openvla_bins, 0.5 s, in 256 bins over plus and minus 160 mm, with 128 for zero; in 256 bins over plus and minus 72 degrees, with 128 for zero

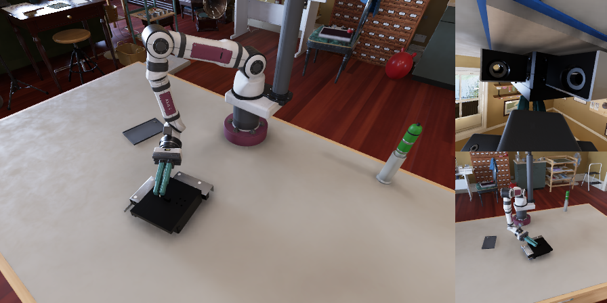R -189 108 727, -5 79 -61, 100 5 -3, 6. Camera 652, 1 -73 -68

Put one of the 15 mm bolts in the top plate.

128 129 129 128 128 128 67
